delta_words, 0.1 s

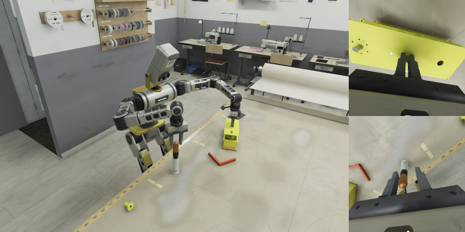R 17 714 1007, 0 100 -1, -91 0 -40, 40. L 433 854 1438, -2 100 -8, 25 9 96, 8. Base. Camera 982, 0 48 88, 100 -1 0

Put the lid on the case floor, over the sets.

R right 0 tipaway 0 L left 1 up 3 near 1 tipaway 1 close 8 B500500500
